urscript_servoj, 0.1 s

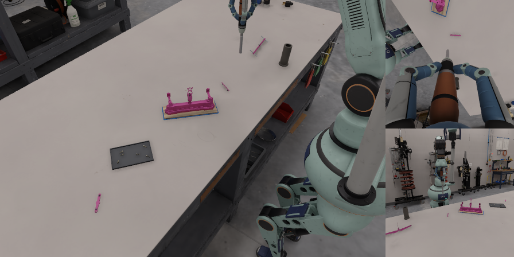R joints 19 18 82 2 74 36, 473 -163 331, -5 0 -100, 57 -82 -3, 22, tips 0 -26 145, 13 7 143, -13 8 143. Torso joints 253. Base. Camera -12 785 836, 42 -55 -73, -80 -60 -1
servoj([0.3322, 0.3112, 1.4332, 0.0330, 1.2931, 0.6297])
rq_move(216)
set_thumb([0.000, -0.026, 0.145])
set_index([0.013, 0.007, 0.143])
set_middle([-0.013, 0.008, 0.143])
set_torso([0.253])
set_base([0.000, 0.000, 0.0000])

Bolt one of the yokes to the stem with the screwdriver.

servoj([0.2336, 0.3116, 1.4330, 0.0425, 1.2926, 0.6192])
rq_move(243)
set_thumb([0.000, 0.004, 0.128])
set_index([-0.010, -0.011, 0.124])
set_middle([0.011, -0.011, 0.123])
set_base([0.000, 0.000, -0.0001])
